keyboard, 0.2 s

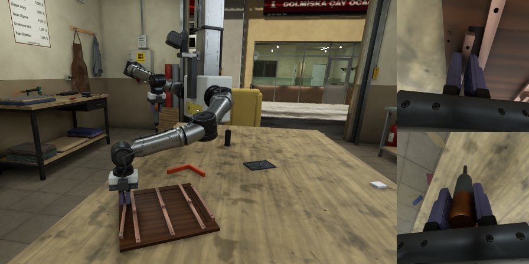R -246 213 1338, -10 98 18, 87 0 50, 30. L -254 445 735, 0 100 1, 97 0 23, 9. Base. Camera 1235, 1 25 97, 100 -2 0

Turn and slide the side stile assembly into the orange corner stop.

R> x30 L> x1
